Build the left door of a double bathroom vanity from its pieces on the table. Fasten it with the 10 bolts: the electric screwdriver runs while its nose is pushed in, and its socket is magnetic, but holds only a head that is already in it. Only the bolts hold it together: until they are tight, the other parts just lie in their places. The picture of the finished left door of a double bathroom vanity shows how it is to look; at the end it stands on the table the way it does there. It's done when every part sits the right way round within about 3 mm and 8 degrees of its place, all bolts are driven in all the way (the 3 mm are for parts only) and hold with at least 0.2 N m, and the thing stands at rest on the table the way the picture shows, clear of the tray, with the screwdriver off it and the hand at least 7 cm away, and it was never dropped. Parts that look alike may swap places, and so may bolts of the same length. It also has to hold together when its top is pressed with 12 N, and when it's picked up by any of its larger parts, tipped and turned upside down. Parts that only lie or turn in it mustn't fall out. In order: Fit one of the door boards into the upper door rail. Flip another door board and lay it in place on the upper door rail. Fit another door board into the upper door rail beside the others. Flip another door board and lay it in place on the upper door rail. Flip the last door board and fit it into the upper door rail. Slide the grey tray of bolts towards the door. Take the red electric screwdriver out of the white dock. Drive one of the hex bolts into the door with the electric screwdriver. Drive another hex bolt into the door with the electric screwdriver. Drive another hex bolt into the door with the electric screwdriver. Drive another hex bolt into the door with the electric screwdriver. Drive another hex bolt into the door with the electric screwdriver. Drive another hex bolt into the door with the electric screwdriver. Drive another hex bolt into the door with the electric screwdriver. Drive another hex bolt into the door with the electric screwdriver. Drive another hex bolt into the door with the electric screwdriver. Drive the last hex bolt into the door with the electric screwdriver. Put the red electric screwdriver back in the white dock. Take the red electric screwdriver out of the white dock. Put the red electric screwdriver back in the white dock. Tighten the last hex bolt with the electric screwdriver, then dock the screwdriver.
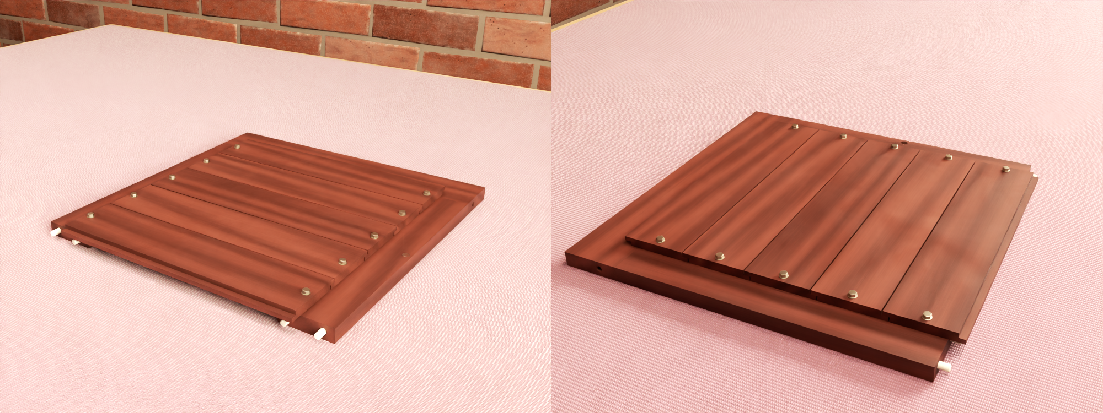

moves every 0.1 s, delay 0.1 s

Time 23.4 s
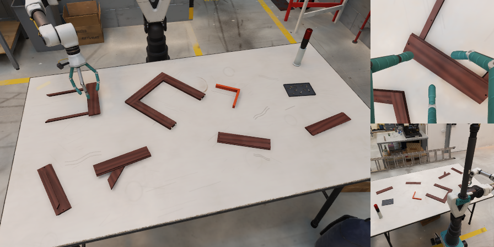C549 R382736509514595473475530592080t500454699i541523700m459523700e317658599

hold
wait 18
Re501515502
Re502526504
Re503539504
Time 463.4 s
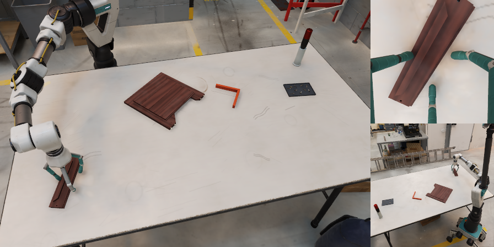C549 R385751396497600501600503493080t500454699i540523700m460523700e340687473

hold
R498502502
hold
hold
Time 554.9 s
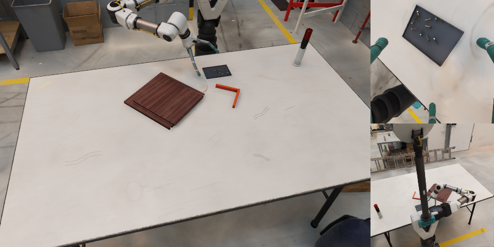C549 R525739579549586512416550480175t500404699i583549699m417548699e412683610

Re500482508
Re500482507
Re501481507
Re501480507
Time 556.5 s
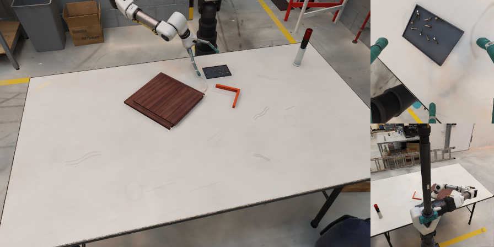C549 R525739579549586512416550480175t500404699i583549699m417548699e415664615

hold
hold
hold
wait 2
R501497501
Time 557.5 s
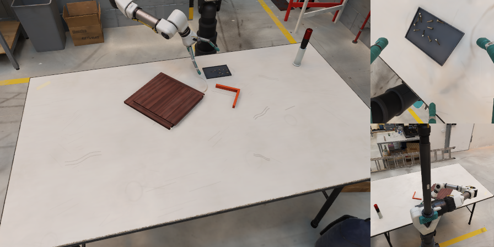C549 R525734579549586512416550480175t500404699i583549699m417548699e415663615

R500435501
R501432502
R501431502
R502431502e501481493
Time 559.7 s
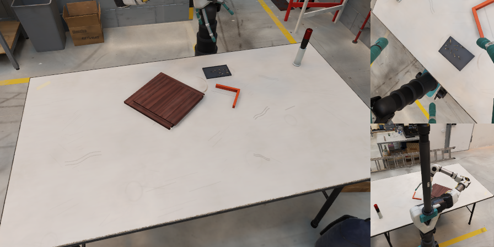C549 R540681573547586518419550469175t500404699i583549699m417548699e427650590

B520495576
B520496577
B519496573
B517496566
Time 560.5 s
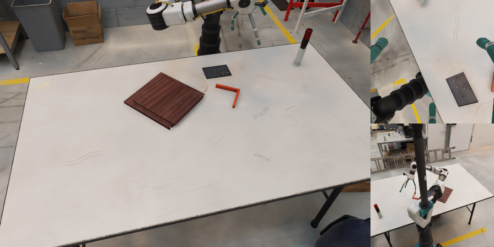C549 R583681567537586534436550442175t500404699i583549699m417548699e473650541

hold
hold
hold
hold
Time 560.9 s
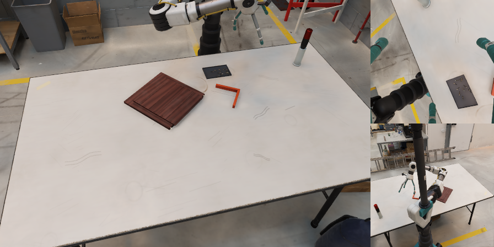C549 R584681567537586534437550441175t500404699i583549699m417548699e476650538

hold
hold
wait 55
R502499502t500502500i498498500m502499500
R512498505498500501500t500507502i491494503m509495503
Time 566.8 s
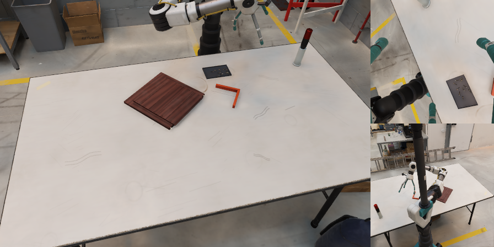C549 R585681567537586534436550441175t500404699i583549699m417548699e476650539

R525498509497500503500t500518504i478487506m522487506
R541498515495500505500t500531505i461478506m539477506
R554499519493500507500t500535503i455474502m545474502
R562499522492500508500t500533499i460477496m540477496
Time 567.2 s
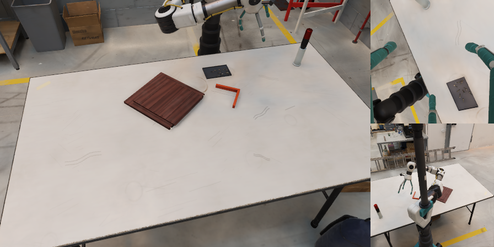C549 R592681569534589532435546440110t500432705i550529706m450529706e493652534

R565498523491500508500t500522496i477486493m523486493
R565498523491500508500t500485495i528516495m472516495
R565498522491500508500t500498497i518510498m482510498
R564499521491501508500t500497498i515509498m485509498
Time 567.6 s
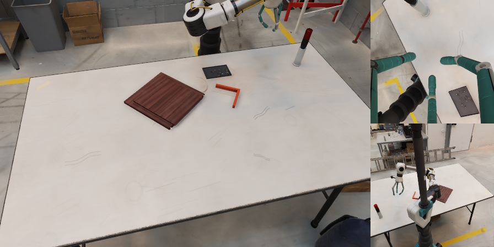C549 R610682574526593525432536437062t500453701i528516701m472516701e516651531

R564499521491501508500t500500499i504503499m496503499
R564500521491500508500t500488500i511507500m489507500
R565500522491500508500t500499500i501501500m499501500e576474529
R565500522491500508500t500499500i502501500m498501500e571465533
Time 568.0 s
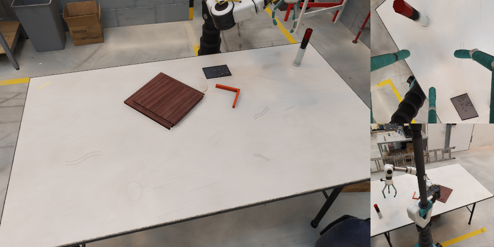C549 R630682579516597517428523434098t500444699i548528700m452528700e544645535

R565499523490500507500t500495500i505503500m495503500
R565499523490500507500t500488500i511506500m489506500
R564500523491500506500t500499500i501500500m499500500
R553506519493500505500t500501500i499499500m501499500
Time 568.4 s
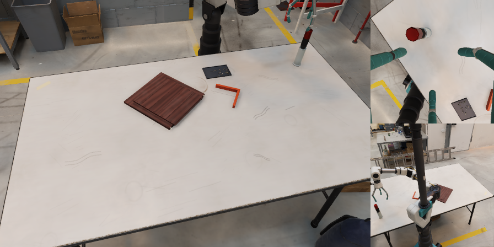C549 R651682585506600507427509432113t500437700i554532700m446532700e568634547

R538512514495500504500
R521513508496500502500
R509508504498500500500
hold
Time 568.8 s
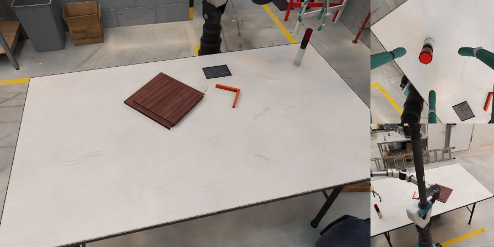C549 R665685589500600501427500432110t500438700i553531700m447531700e583631560

hold
R499499501
hold
hold
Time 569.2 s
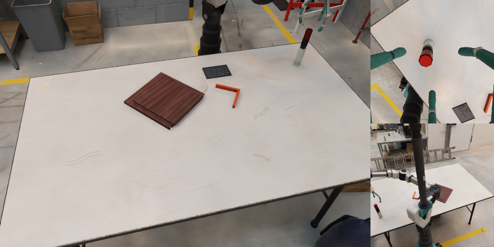C549 R666686589500600500427500432110t500438700i553531700m447531700e583631561

hold
hold
hold
hold
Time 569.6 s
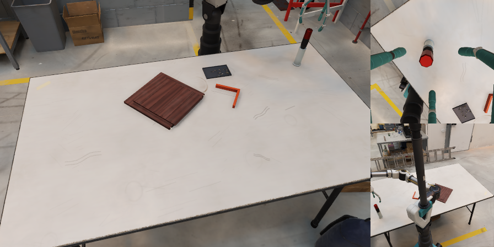C549 R666686589500600500427500432110t500438700i553531700m447531700e584631561

hold
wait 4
R500503504
R501511509
R501521512
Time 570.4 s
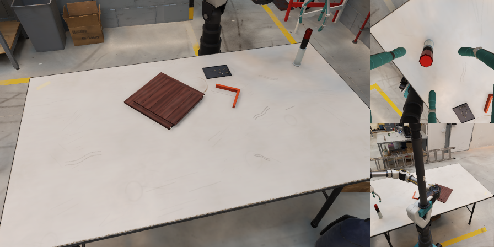C549 R666686589500600500427500432110t500438700i553531700m447531700e583631561

R501532513499500499500
R501539511
R500545507
R500548504
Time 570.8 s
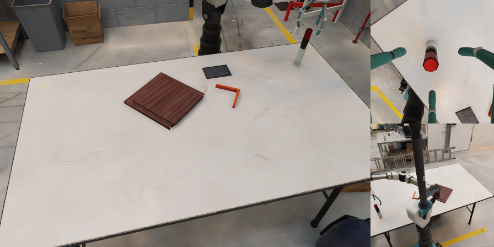C549 R666695592501600499427500432110t500438700i553531700m447531700e584636561

R501550502
R501551502
R501550502
R500545502t500505500i496498500m504498500
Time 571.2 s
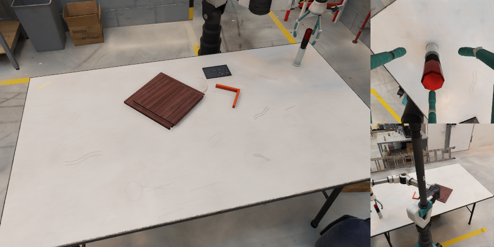C549 R667711593501600499427500432110t500438700i553531700m447531700e584644561

R499538501
R500531501t500508500i492496500m508496500
R499526501t500511500i490494500m510494500
R500520501t500509499i488493499m512493499
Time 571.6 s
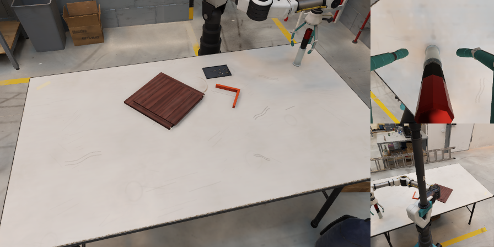C549 R667725593501600499427500432099t500444700i548528700m452528700e583651561

R500512501t500525496i470482494m530482494
R500505501t500541490i452472484m548472484
Rt500495501i508505501m492505501
Rt500477505i522514505m480512504
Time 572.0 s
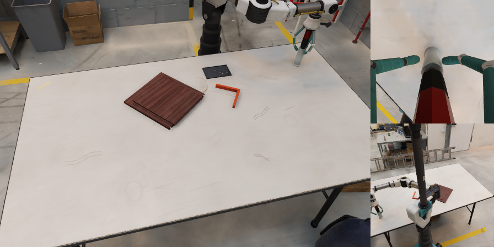C549 R666730592501600499427500432035t500476695i520510695m478512696e583654561

Rt500475504i526517505m477514504
Rt500494501i509505501m492505501
Rt500503500i497498500m503498500
Rt500511488i490494491m510494488
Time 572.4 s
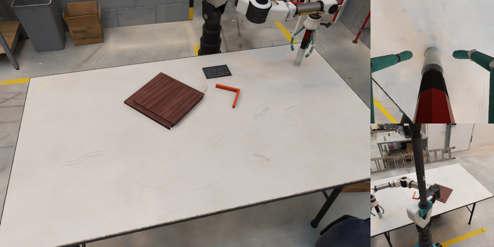C549 R667730593501600499427500432087t500451700i544526700m457525700e583654562

Rt500512480i490494484m510494483
Rt500512471i490494473m510495473
Rt500511480i491495477m509495479
Rt500511490i491495486m509495487
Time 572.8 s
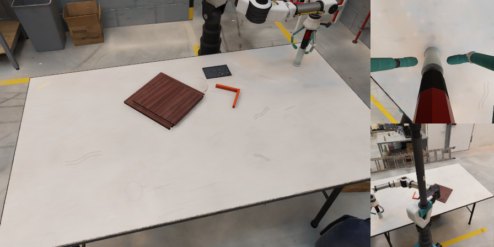C549 R667730593501600499427500432050t500469673i527516676m473516675e583654561

Rt500510498i492495495m508495496
Rt500511500i491495499m509495499
Rt500511500i489494500m510494500
Rt500501498i499499498m502499498
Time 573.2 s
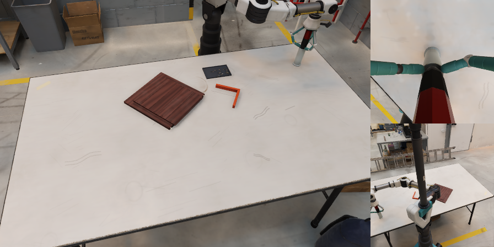C549 R667730593501600499427501432028t500481669i518510668m482511668e583654561

Rt500502496i497498496m504497496
Rt500505494i494496494m508495493
Rm507496495
Rt500505497i494497497m507496496
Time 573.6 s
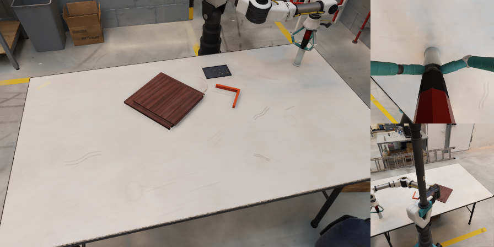C549 R667731593501600499427500432027t500481666i518510667m482511667e583654561

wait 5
Rt500504498
hold
Rm506495497
R500497502
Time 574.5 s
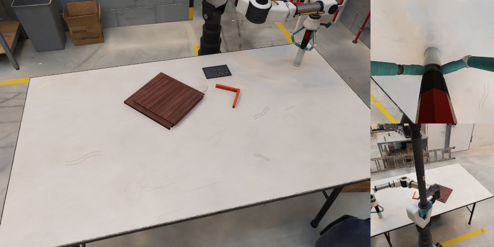C549 R667731593501600499427500432027t500481666i518510667m482511667e583654561

R500492502
R500487502
R500482502
R499479501m507496496
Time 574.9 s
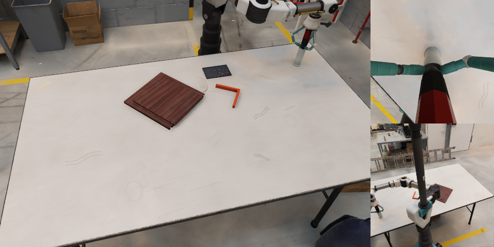C549 R667729593501600499427501432027t500481666i517510667m482510667e583652561

R499476501
R499472501
R500465501500500501500
R500457501
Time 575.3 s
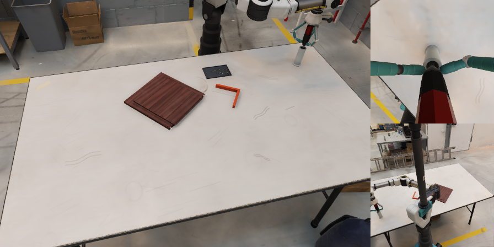C549 R667723593501600499427501432027t500481666i517510667m482511667e583650561

R500452501
R500451501
R500454501501500501500m507495496
R500460501
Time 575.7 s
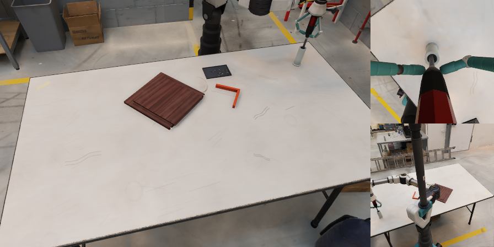C549 R667709593501600500427500432027t500481666i517510667m482511667e584642561

R500473502
hold
Rt500504499
hold
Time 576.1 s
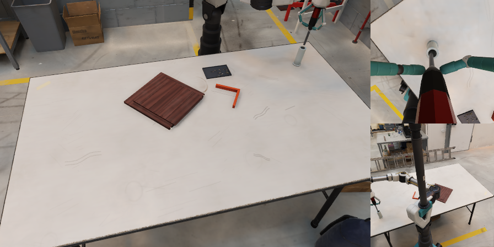C549 R667699593500600501427500432027t500481666i517510667m482510667e584637561

R500497501
hold
hold
hold
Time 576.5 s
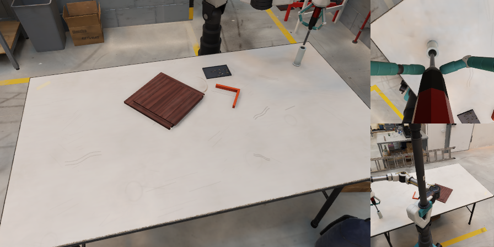C549 R667699593500600501427500432027t500481667i517510667m482510667e584637561

Rt500505497
hold
hold
hold
hold
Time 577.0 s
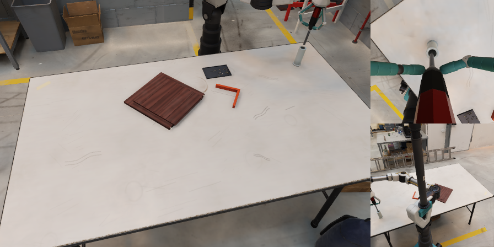C549 R667699593500600501427500432027t500481667i517510667m482510667e584637561

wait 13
Rt500504498
hold
hold
hold
hold
Ri495497498
hold
hold
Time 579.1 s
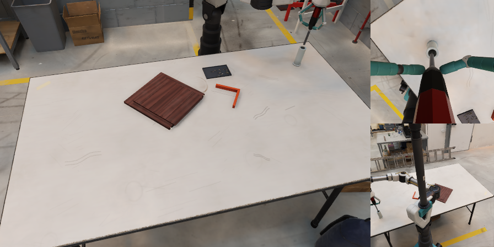C549 R667699593500600501427500432027t500481667i517510667m482510667e584637561

Ri495497497
hold
hold
hold
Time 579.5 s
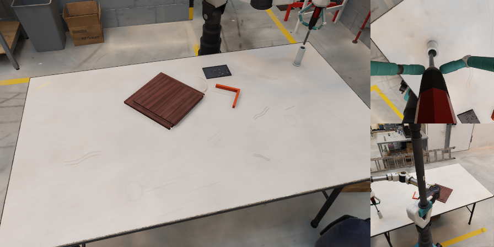C549 R667699593500600501427500432027t500481667i518510667m482510667e584637561

R499496502
R499493502
R500492502
hold
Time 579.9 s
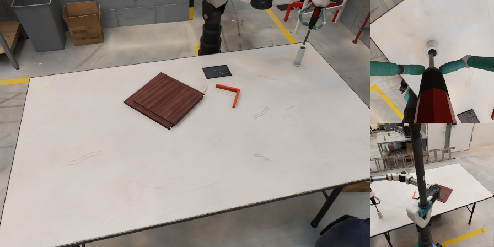C549 R667698593500600501427500432027t500481667i518510667m482510667e584637561

hold
hold
hold
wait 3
B498498499
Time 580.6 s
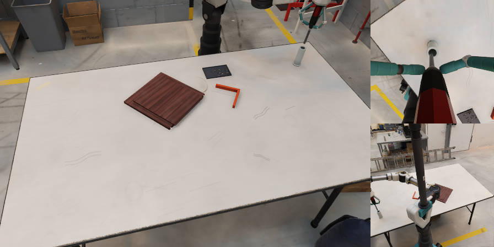C549 R667697593500600501427500432027t500481667i518510667m482510667e585636561

Ri494497497 B494492498
R498497501 B488484496
B482476494
R493496496500500499500 B476468492
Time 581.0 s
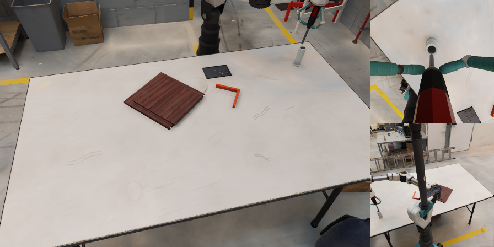C549 R663698593499600500426499433027t500481667i517510667m482510667e580636561

B471461490
B467456489
B463452488
R501498504 B459449486
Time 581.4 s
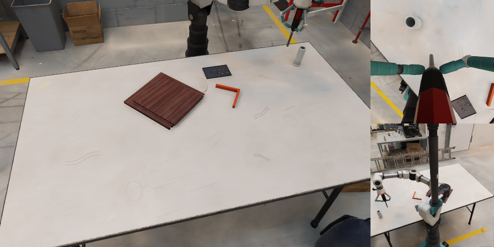C549 R638697584500600500424500435027t500481667i517510667m482510667e557636556

B457446485
B456444485
B455442485
B455442485
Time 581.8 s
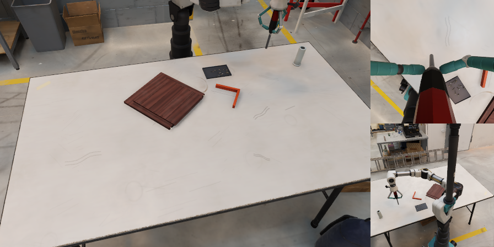C549 R603698579500600500421500438027t500481667i517510667m482510667e518636554

B457443485
B460447486
B463452487
B467458489
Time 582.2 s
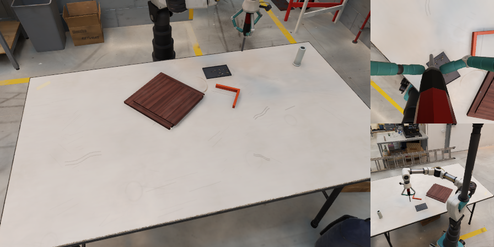C549 R573697573501600500419501441027t500481667i517510667m482510667e492636552

B471464491
B476470492
B482476493
B488483496
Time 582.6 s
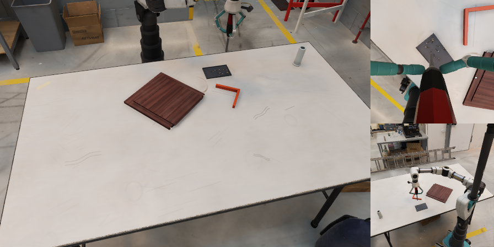C549 R554697572500600500418500443027t500481667i517510667m482510667e471636553

hold
hold
hold
hold
